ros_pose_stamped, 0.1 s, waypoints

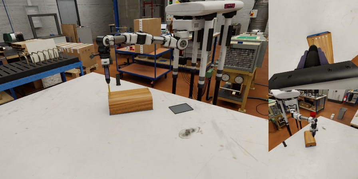R 925 19 279, 0 -1 -100, -40 -91 1, 31. Base. Camera 1323 1011 661, -47 -77 -42, -84 54 -5
pose: {position: {x: 0.9250, y: 0.0191, z: 0.2790}, orientation: {x: 0.978, y: -0.207, z: 0.000, w: 0.003}}
gripper: {position: 0.0309}
base: {forward: 0.0000, left: 0.0000, turn_left: 0.000}

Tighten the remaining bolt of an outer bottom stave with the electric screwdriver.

pose: {position: {x: 0.9301, y: 0.0166, z: 0.2730}, orientation: {x: 0.978, y: -0.207, z: 0.000, w: 0.002}}
gripper: {position: 0.0000}
base: {forward: -0.0002, left: -0.0001, turn_left: 0.000}
